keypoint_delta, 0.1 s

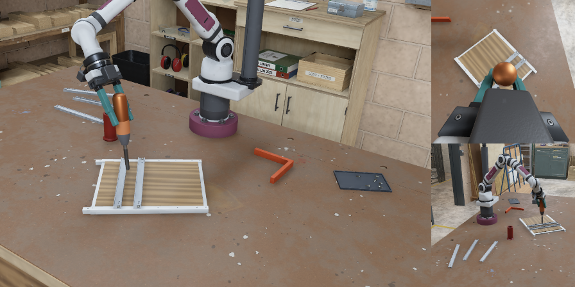R -214 501 1084, 44 81 -39, -66 0 -75, 37. Camera 690, 3 46 89, 100 -6 0

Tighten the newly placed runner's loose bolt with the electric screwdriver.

R518491532487510525514509530
